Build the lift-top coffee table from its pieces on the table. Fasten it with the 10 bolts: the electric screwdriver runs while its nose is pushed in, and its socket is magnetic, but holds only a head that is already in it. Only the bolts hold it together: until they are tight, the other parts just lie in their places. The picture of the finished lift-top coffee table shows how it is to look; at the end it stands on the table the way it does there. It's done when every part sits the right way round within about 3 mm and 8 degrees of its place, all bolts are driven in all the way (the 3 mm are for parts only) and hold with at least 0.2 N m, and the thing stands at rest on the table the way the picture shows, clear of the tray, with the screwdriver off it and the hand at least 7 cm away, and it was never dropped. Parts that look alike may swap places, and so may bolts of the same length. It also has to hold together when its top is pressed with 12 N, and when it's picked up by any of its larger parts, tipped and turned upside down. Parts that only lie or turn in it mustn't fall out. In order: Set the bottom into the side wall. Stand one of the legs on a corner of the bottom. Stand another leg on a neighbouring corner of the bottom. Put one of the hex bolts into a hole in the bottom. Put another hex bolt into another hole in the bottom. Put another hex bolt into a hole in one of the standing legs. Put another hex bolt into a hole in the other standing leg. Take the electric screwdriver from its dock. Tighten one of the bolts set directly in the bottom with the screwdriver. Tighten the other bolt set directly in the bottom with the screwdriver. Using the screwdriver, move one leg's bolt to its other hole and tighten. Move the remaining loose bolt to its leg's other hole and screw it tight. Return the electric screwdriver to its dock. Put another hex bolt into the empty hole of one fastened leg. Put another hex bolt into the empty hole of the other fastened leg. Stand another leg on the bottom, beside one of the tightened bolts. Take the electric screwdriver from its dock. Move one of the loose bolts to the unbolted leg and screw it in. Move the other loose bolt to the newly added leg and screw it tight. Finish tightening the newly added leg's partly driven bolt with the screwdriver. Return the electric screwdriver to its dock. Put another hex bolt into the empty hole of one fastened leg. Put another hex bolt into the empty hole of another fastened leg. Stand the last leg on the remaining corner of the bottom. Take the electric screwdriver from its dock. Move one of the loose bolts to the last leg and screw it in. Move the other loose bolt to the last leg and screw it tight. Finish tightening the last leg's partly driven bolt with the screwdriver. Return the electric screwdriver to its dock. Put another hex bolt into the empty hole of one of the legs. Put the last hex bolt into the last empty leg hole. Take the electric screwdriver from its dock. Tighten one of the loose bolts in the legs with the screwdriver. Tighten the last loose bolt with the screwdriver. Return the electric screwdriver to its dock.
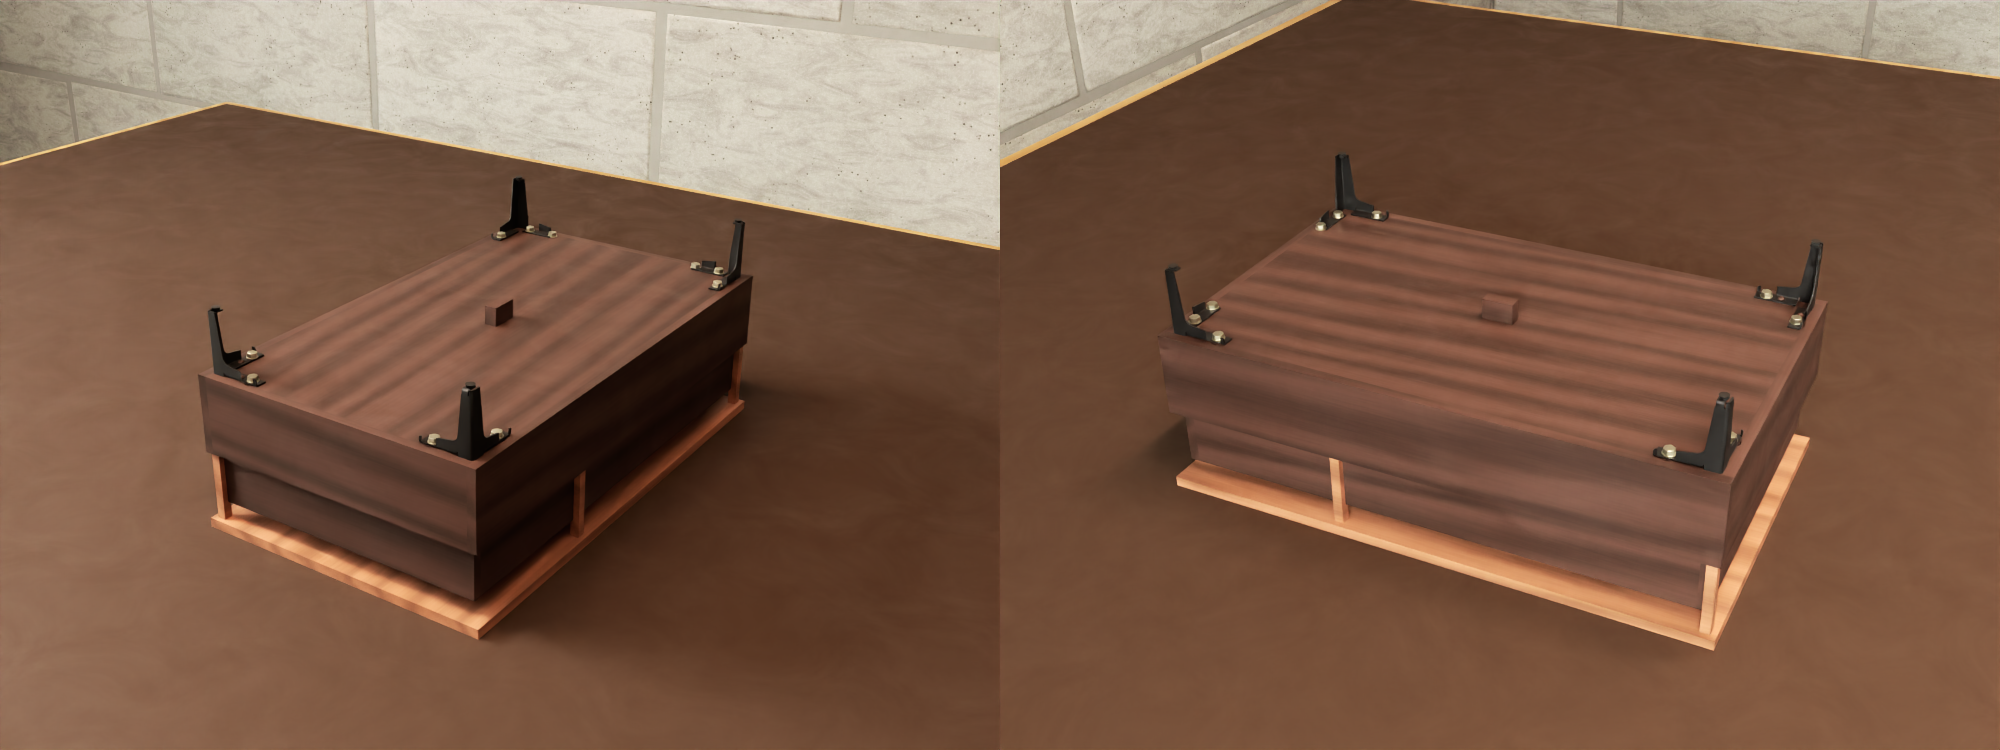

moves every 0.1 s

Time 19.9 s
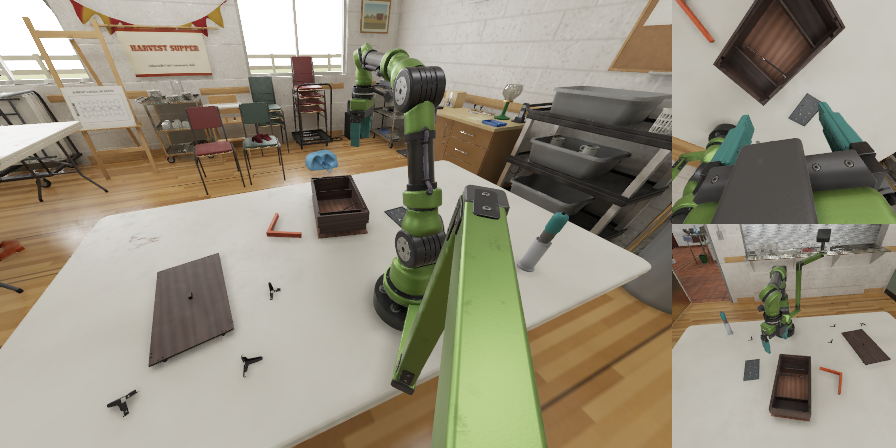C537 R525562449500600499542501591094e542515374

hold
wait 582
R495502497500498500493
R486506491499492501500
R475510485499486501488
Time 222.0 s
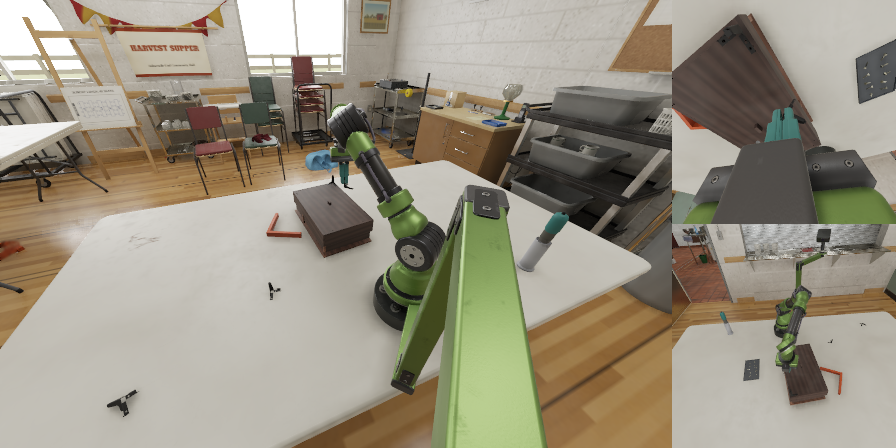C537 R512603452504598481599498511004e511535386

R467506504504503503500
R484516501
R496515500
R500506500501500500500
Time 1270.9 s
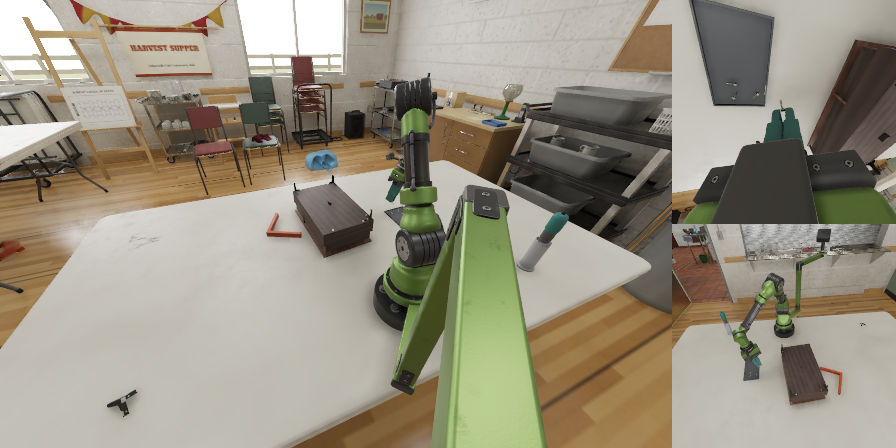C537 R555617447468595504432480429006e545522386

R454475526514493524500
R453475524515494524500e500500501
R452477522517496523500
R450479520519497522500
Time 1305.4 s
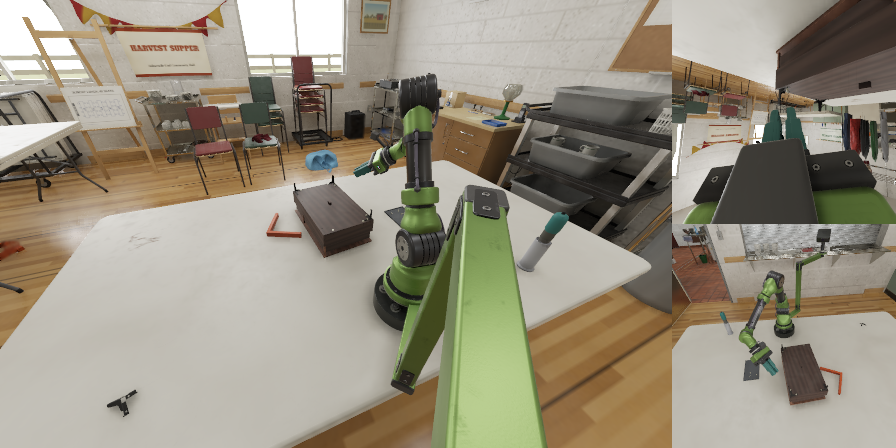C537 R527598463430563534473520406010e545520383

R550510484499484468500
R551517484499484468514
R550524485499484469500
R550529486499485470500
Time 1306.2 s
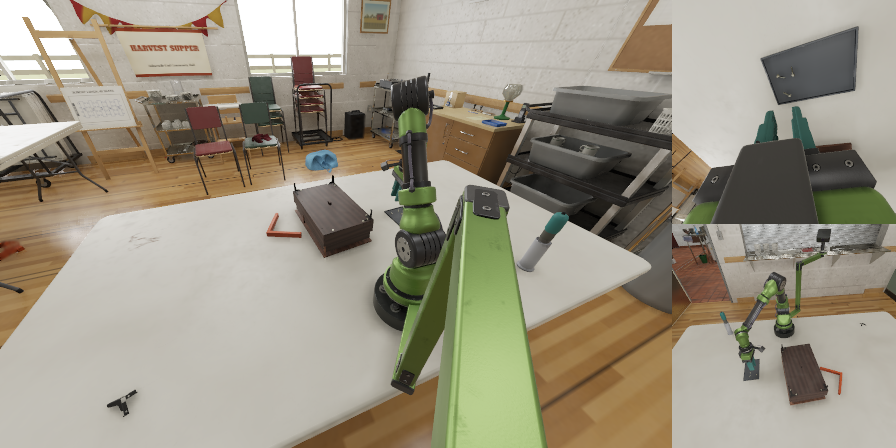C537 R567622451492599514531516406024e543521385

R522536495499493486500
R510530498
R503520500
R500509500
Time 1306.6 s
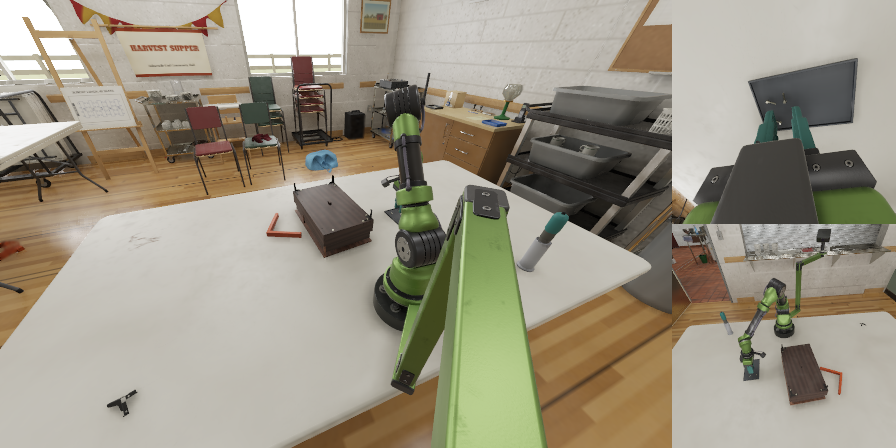C537 R571633450500599513536512408024e541526391

hold
hold
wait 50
R501501500500500500489
R501505500
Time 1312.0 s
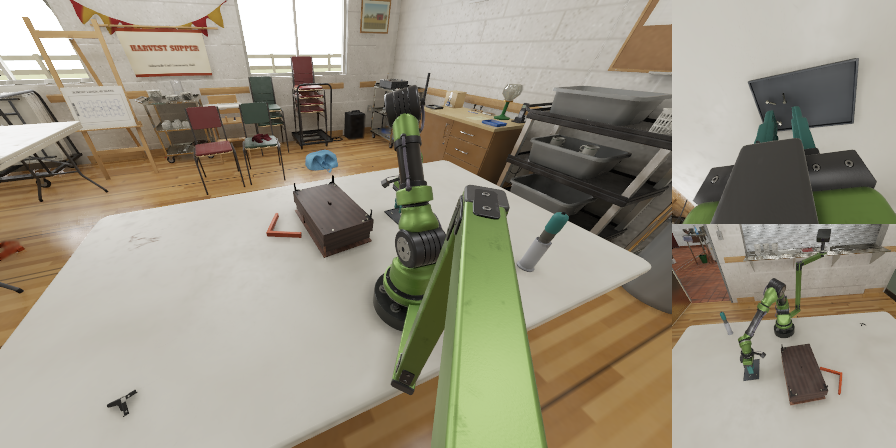C537 R571633450500599513536512408024e541526392

R501509500501499500486
R500511500
R501510500
R501509500500500501500
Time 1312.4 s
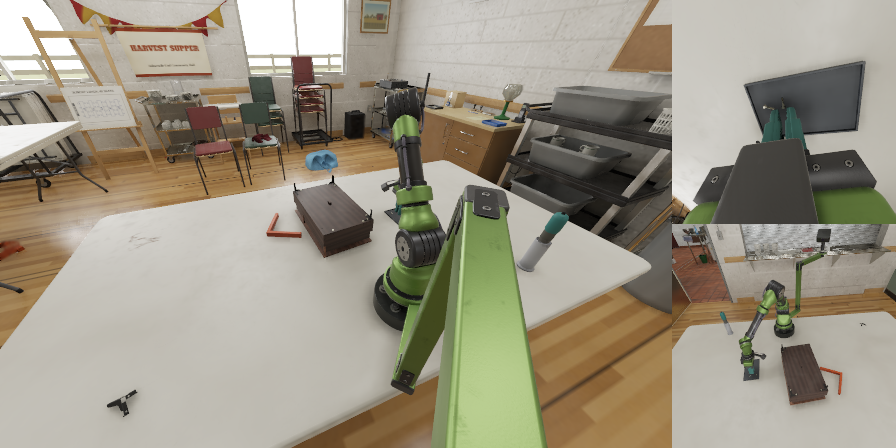C537 R571637450500599514537513408010e542527394

R500507500
hold
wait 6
R500500500500500500490
hold
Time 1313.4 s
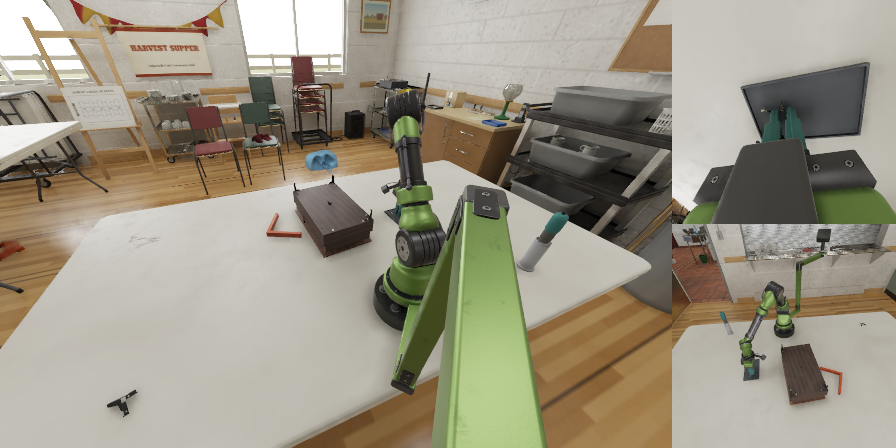C537 R572639450499599514537513408010e543528395

hold
hold
hold
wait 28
R500494500
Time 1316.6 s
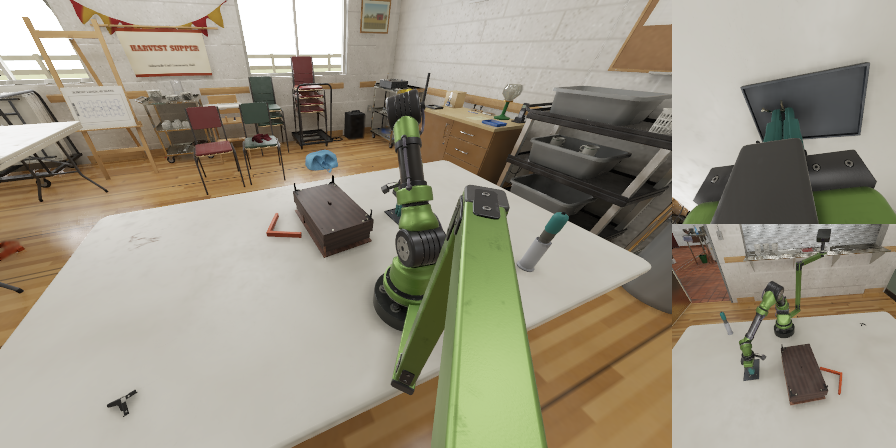C537 R572639450499599514537513408006e543528395

R500482500500499500500
R495472500498494499500
R487468499494485497500
R481467499491477496500
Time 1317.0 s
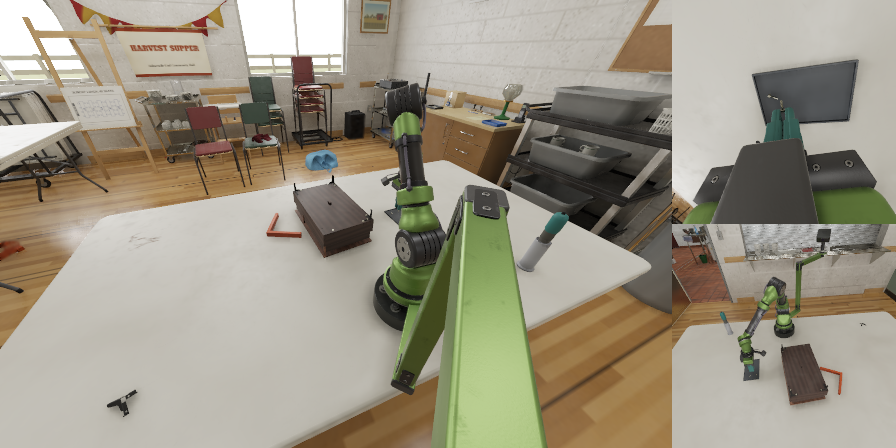C537 R569629450500599510547509412006e541524389

R478466500488472495500
R477466502487469494500
R477468503487468494500
R477472502488468494500
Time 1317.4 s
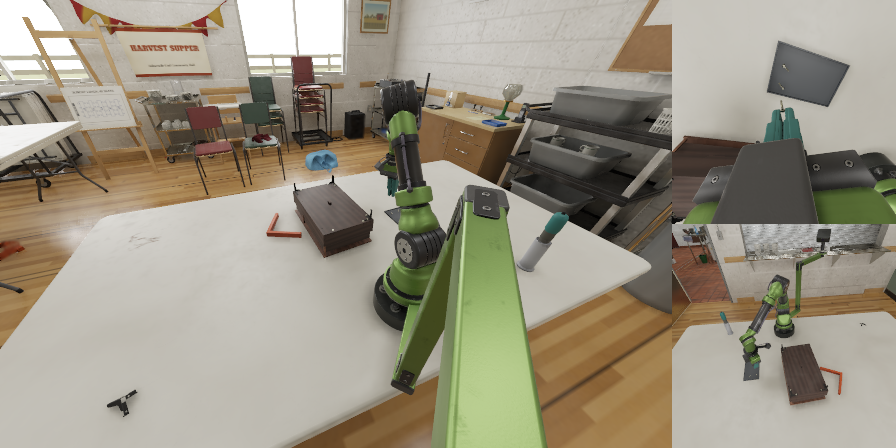C537 R560614451507600494580491441006e537523387

R476475502488468494500
R475476502488468494500
R475478501488468494500
R476480501488468494500
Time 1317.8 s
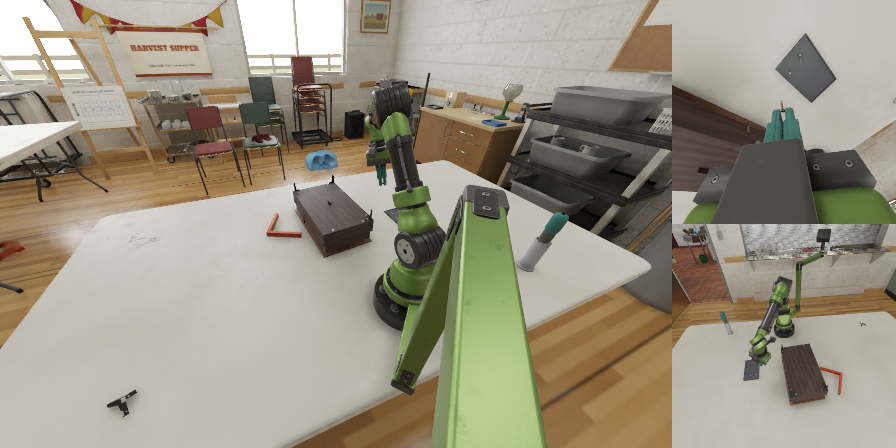C537 R549603452522596483596476488006e533524387

R476481502488468493500
R476481502489468492500
R475483502489468492500
R475484503489468492500
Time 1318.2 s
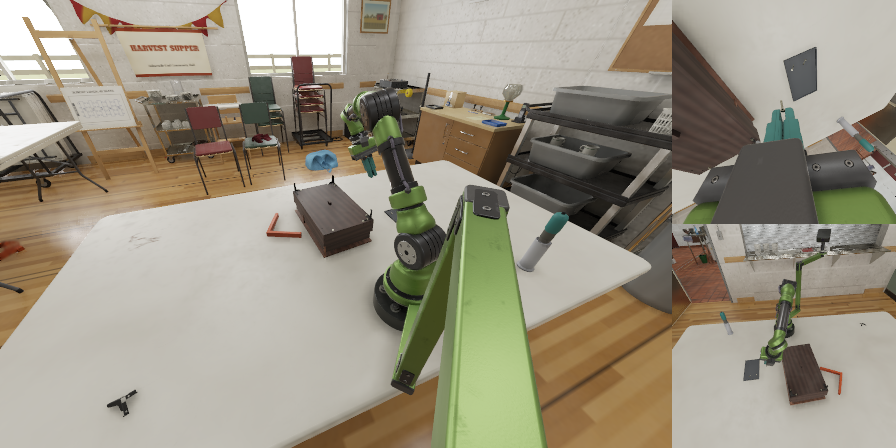C537 R538595453541590482587468538006e527527387

R475486503490468491500
R474488503490468491500
R473488503491468490500
R472489503492468490500
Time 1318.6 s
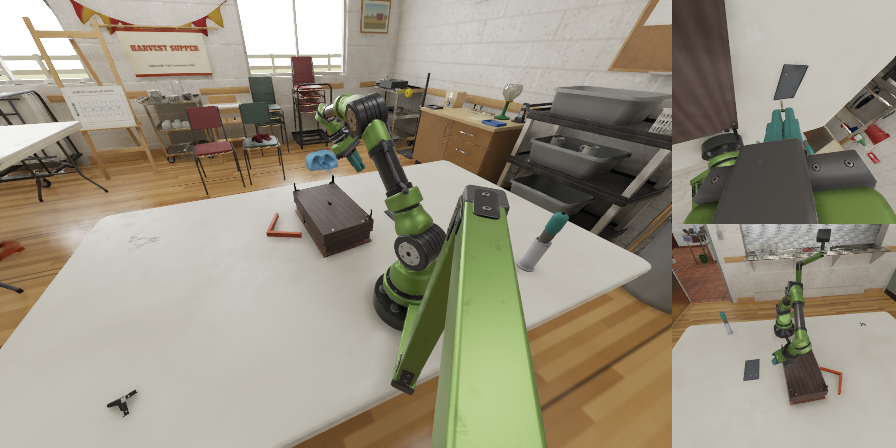C537 R529590454557582492559467574006e520528385

R470491504492468489500
R470493504493468488500
R470493503494468488500
R468493503495468488500
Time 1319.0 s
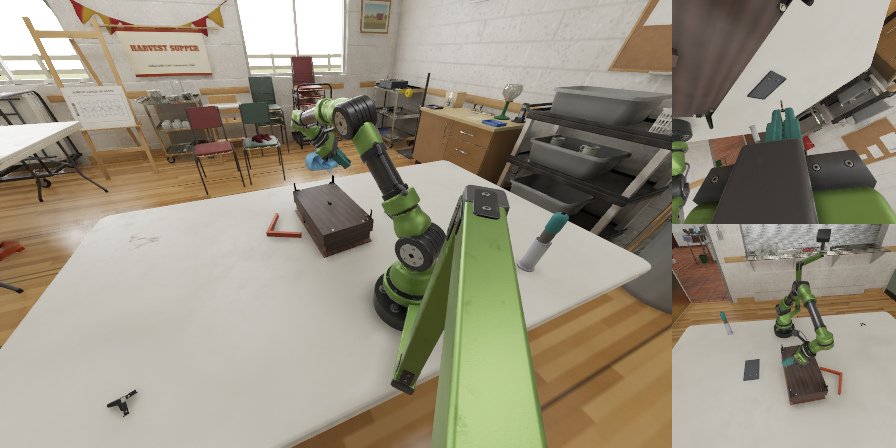C537 R514586456569570517505471596006e513529380

R466495503496468487500
R465498502497468487500
R464501502499468487500
R463503501501469487500
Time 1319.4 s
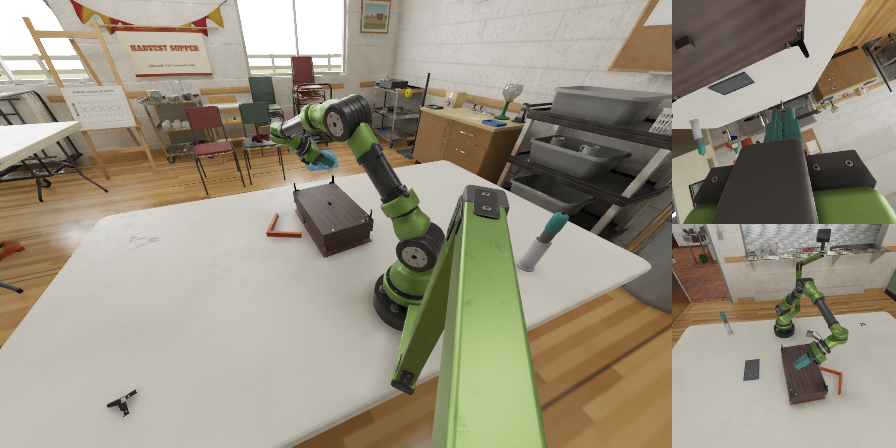C537 R499585457566558547455480587006e509527373

R461505500502469486500
R459508499503468486500
R458510499505468487500
R457514498508469487500
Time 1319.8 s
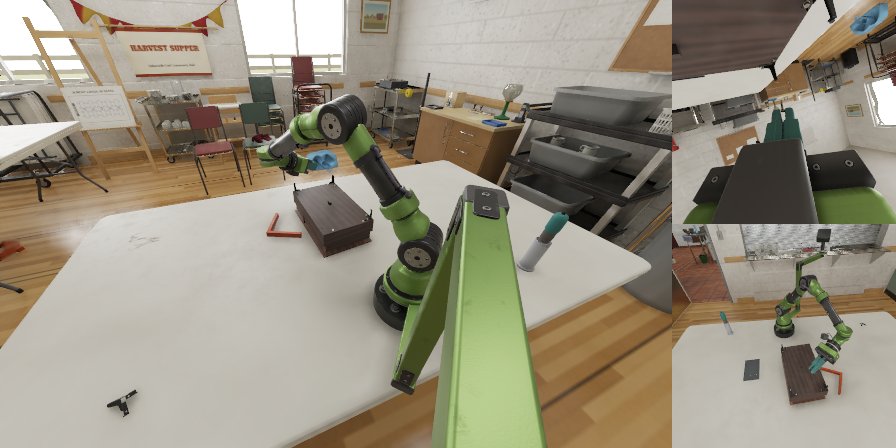C537 R481588457547542577417490556006e506527367

R456521497510470488500
R458526496511472489500
R462527495510474491500
R472528496508481493500e483516500
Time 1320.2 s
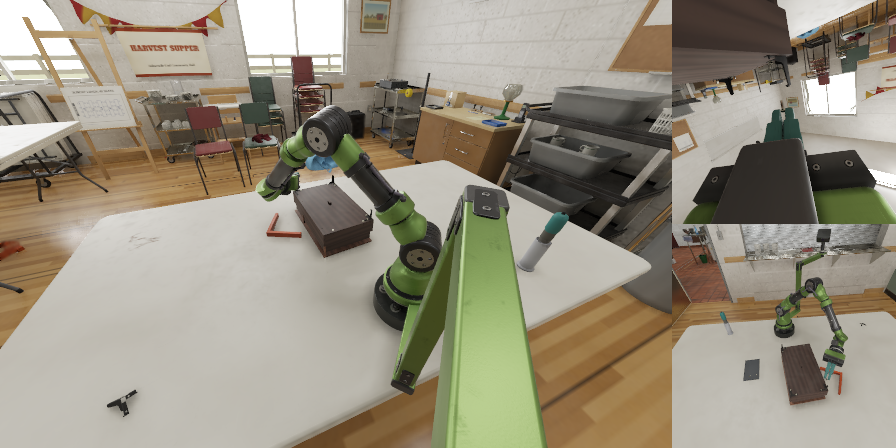C537 R463598455515523596401500516006e499532363

R486528498504491497500
R496521500
R499509501
R500501501500500500500
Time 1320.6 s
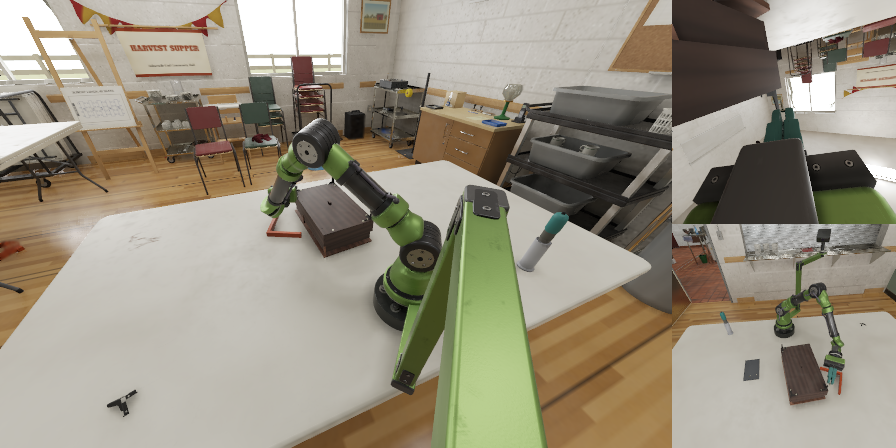C537 R459607455508520598400503508006e494537364

hold
hold
hold
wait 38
R505502499
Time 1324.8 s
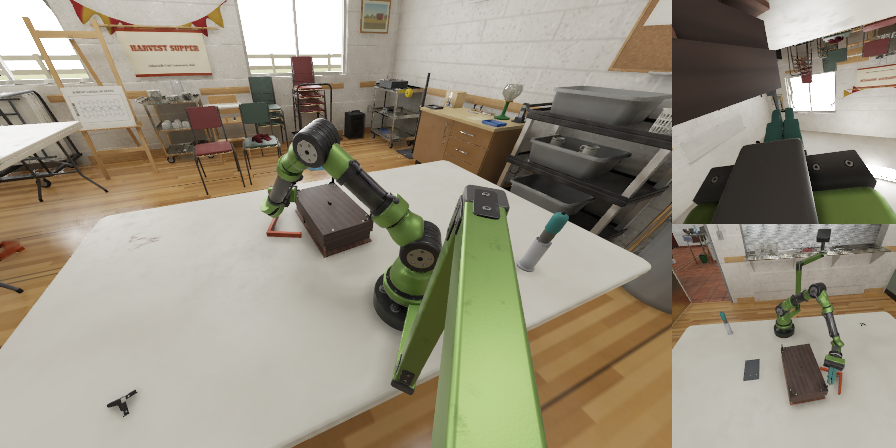C537 R460606455508520598400503508006e494537364

R512503499499499500500
R514505499
R512506499
R507505499
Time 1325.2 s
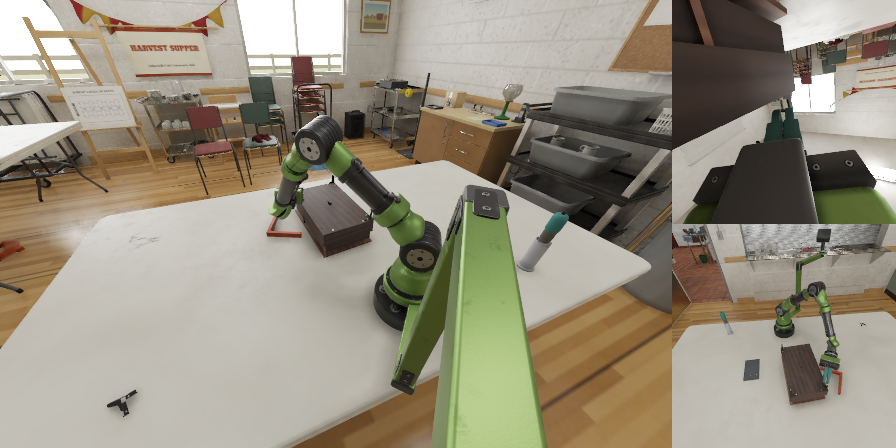C537 R464608454507520598400503507006e496536364

R503503500
R501501500
hold
hold
Re497501495
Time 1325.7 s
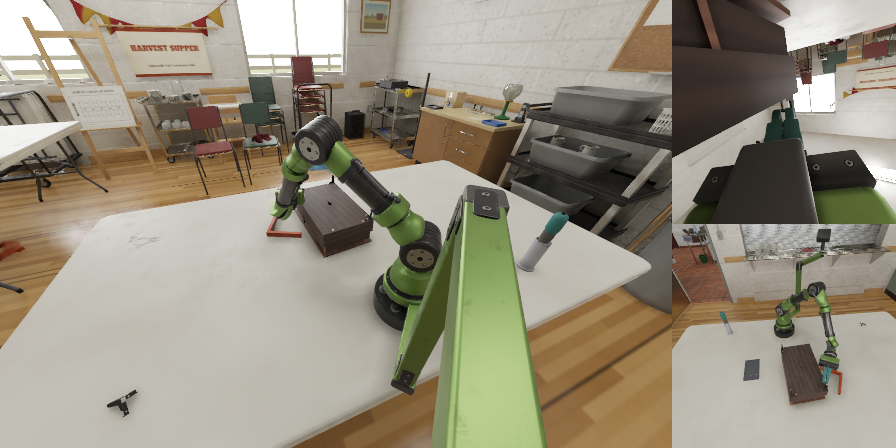C537 R465609454507520598400503507006e496536364

hold
hold
hold
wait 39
R500500500499501500500
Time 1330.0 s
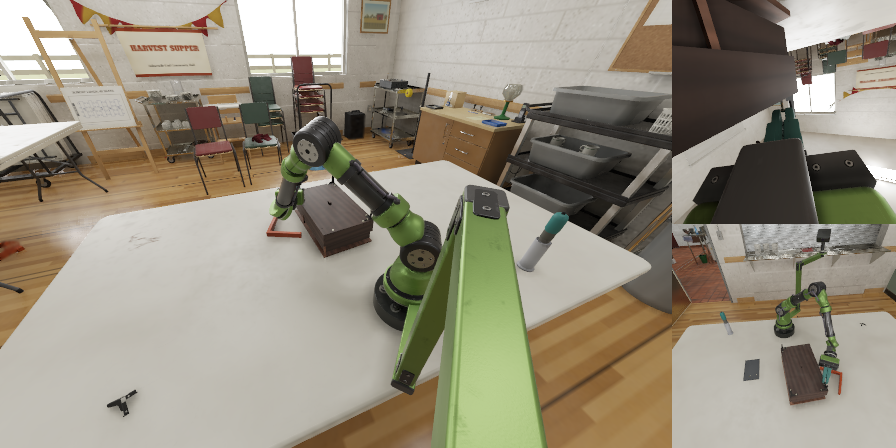C537 R465609454507520598400503507006e495536363

hold
R500500500499501500500
hold
hold
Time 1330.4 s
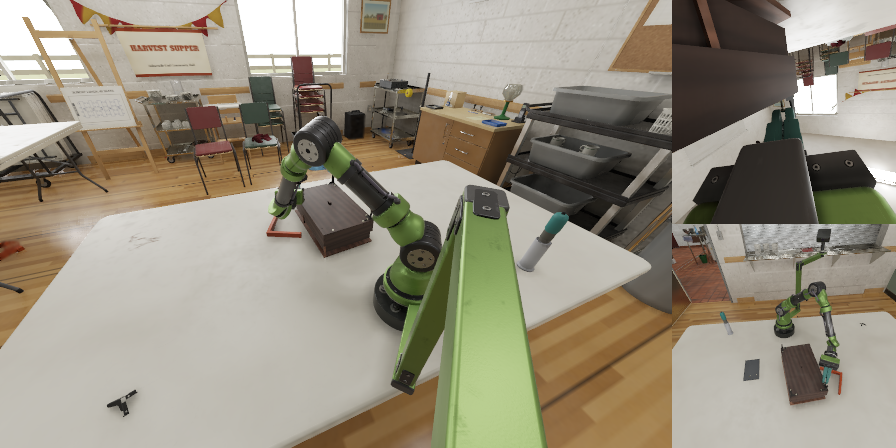C537 R465609454509522597400503508006e495536363

hold
hold
hold
Re496502495
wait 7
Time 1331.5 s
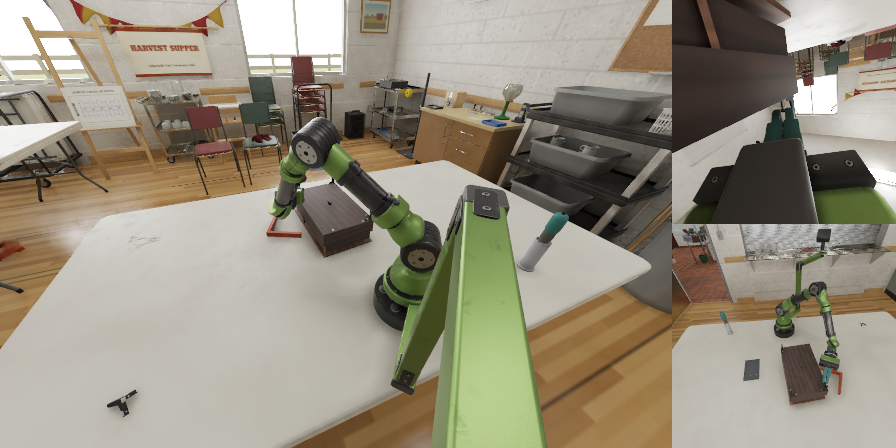C537 R465609454509522597400503508006e494536362

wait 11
R500500500501500500500
R500500500502499501500
R500500500502499501500
R500501500
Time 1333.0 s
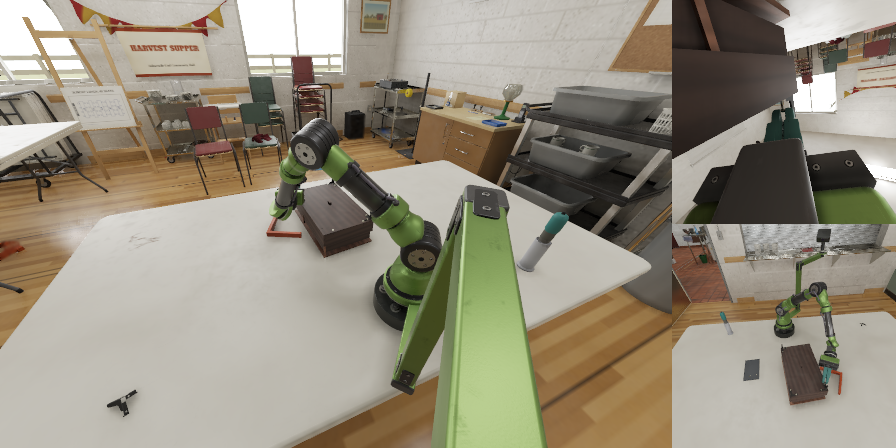C537 R465609454508520598400502507006e494537362

R500502500
R500503500
R500503500
R500503500
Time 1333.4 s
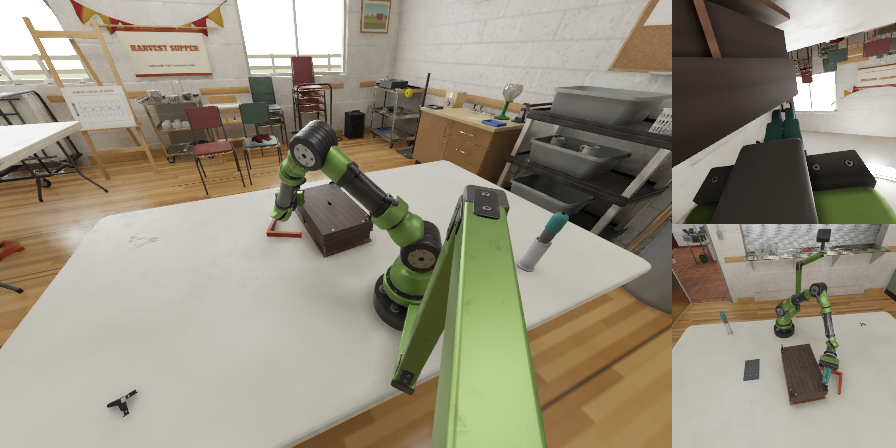C537 R465610454507519598400502507006e493537362

R500504500
R500503500
R500502500
R500502500
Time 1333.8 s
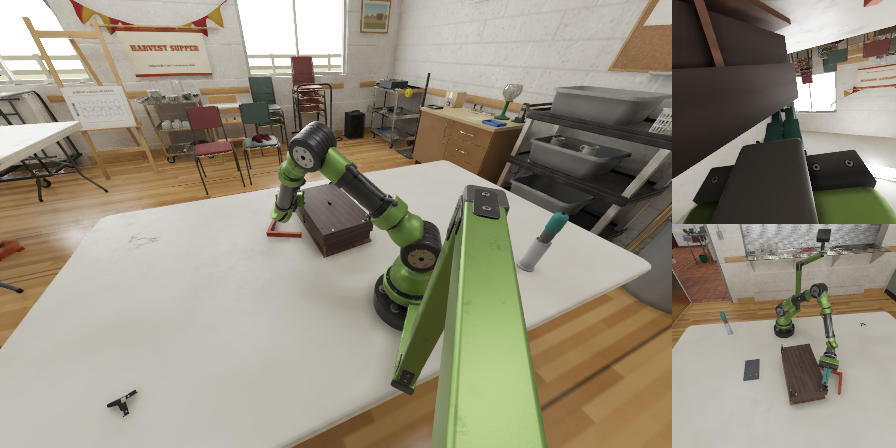C537 R465611454508520598400502507006e492538362

R500502500
hold
hold
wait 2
Re493505488
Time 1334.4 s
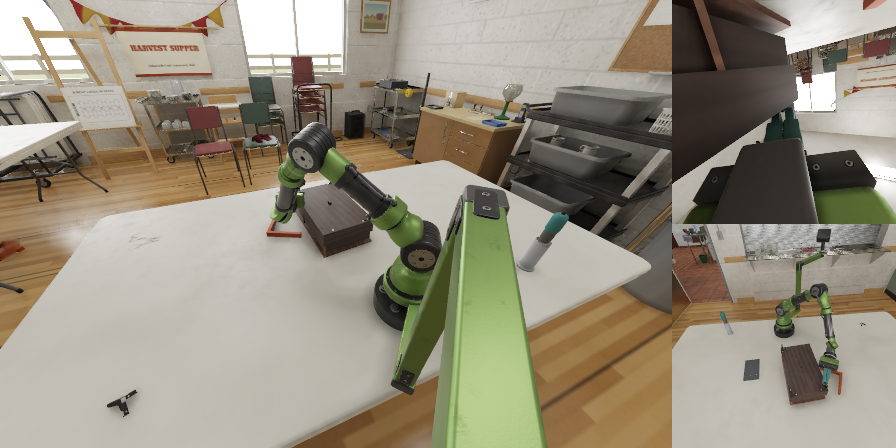C537 R465612454507519598400502507006e492538362

hold
hold
R501501501500500500514
R500501501500500500504
hold
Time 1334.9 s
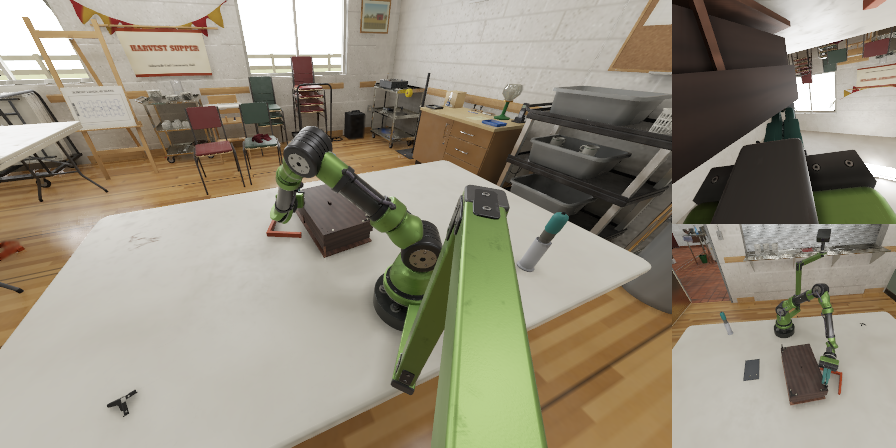C537 R465612454507519598400502507006e490540359

hold
hold
R500500500
hold
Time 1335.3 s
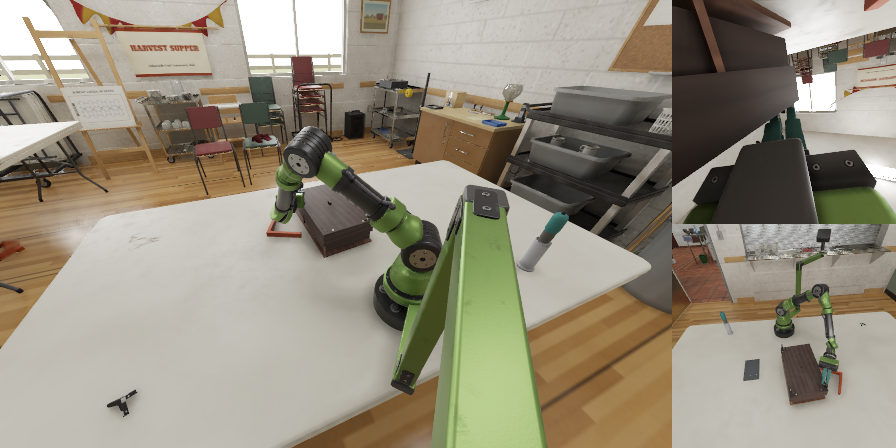C537 R465612454508520598400502507010e490540359

hold
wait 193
R500498498
R500495495
R499490493
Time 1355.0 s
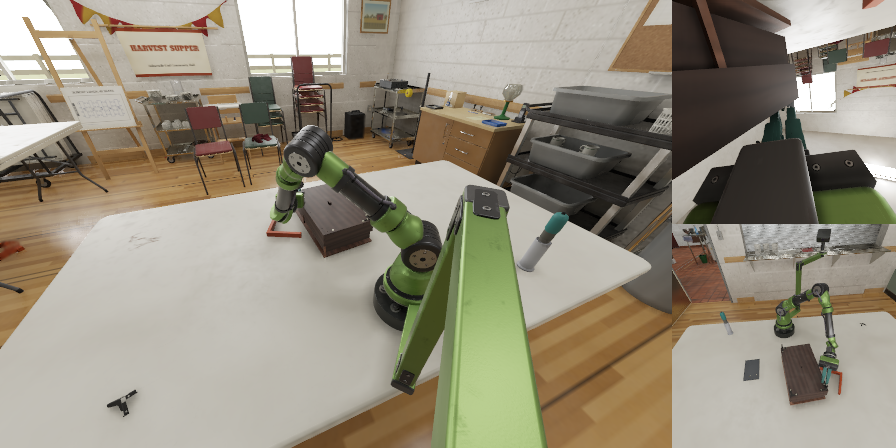C537 R465611453507520598400502507010e491539358

R498483494500501501500
R493480488500503505500
R485482478500506510500
R477485468500508515500
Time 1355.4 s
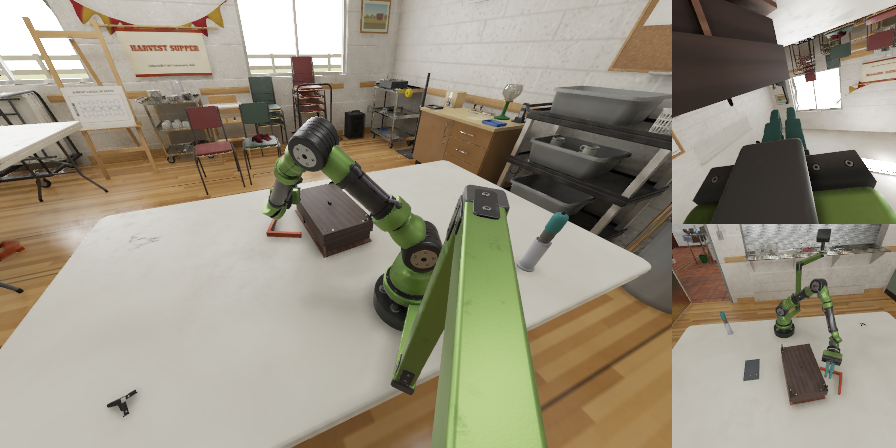C537 R463604449509520598401497510010e494534354

R474486462500510518500
R474488459499510519506
R473490457498510520500
R473491457497510520500
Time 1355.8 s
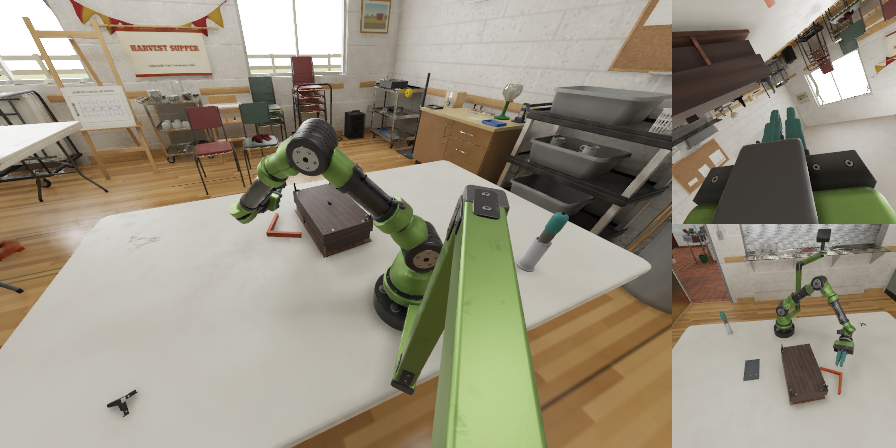C537 R450598430518526595409467526015e494534347

R474493456497509519497
R475495455496509519500
R475496455495508519500
R474497454494507519500
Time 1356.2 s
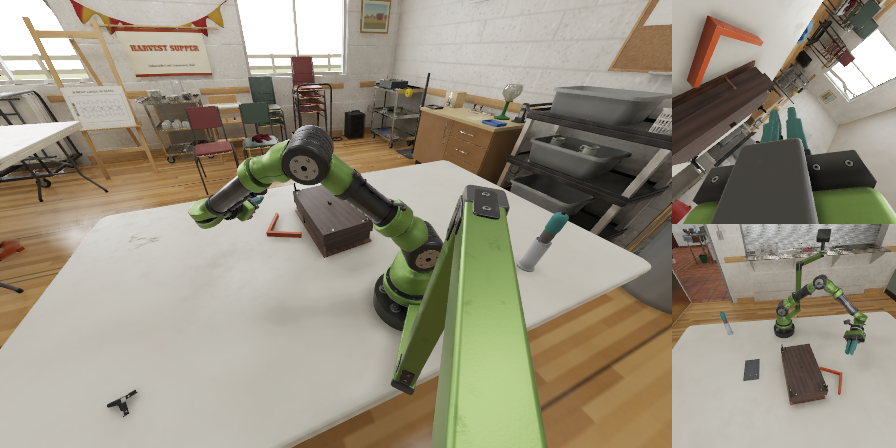C537 R439595410521537590426445540012e492535341

R473499453494507518500
R474502453493507518503
R476504452492506518500
R477504451491505517500
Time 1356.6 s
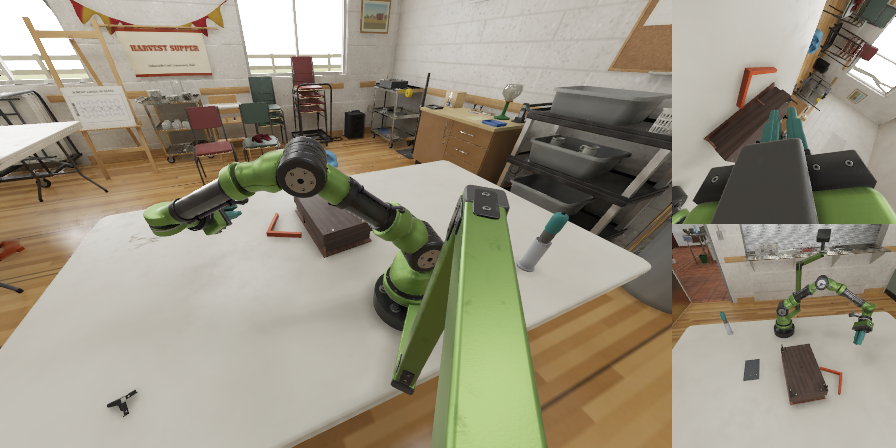C537 R428596390518552584448433553012e490538336

R477504450490505516500
R477505450489504516500
R478507450488504516500
R479508451487503515500
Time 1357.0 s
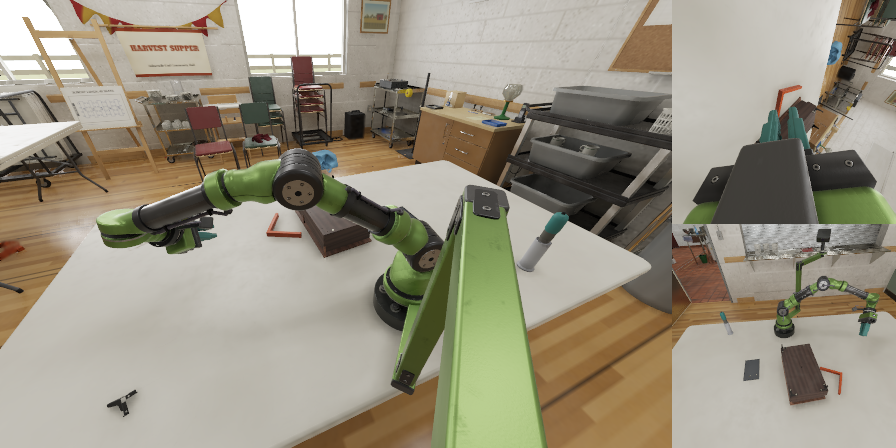C537 R418598368509568573469432566015e489541332

R480510451487502514500
R480511450486502513504
R480512449486502512500
R482512448485501511500e496508497
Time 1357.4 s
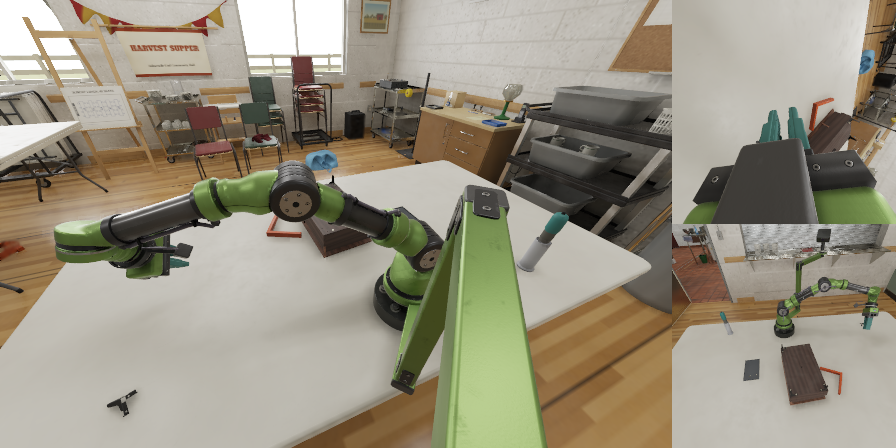C537 R410602349498580560483440578015e487545328

R485514447484500511500
R486514448484499510500
R486514447484499509497
R486515447483498507500
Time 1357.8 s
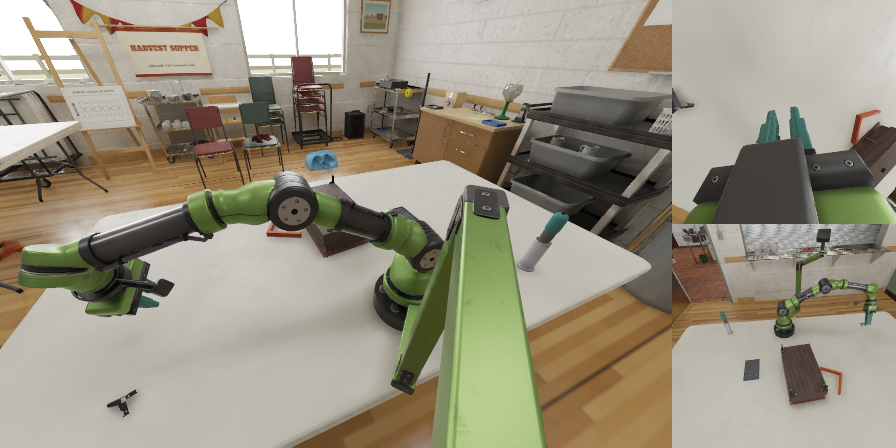C537 R404608326485590541491458590019e486547326

R486516447482497506500
R486519448482497505500
R488521449483497504500
R490523452484497504500
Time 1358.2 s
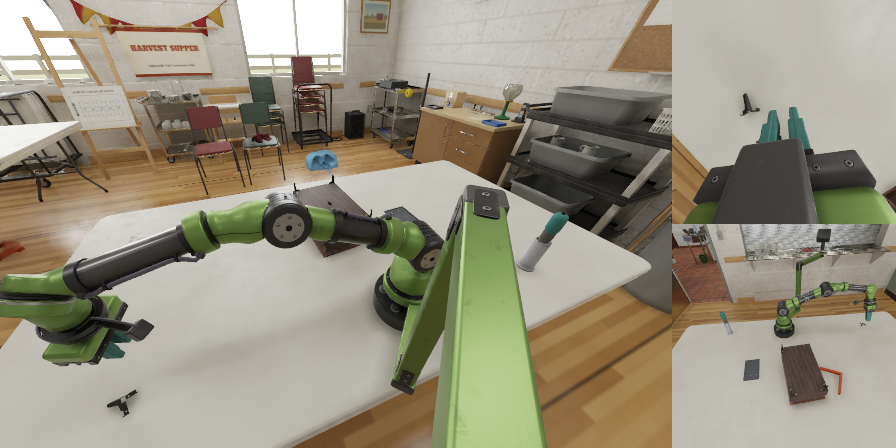C537 R397617301476596513490484598016e483555323

R492525456485496503500
R494526468489497502500
R495525486
R497519497
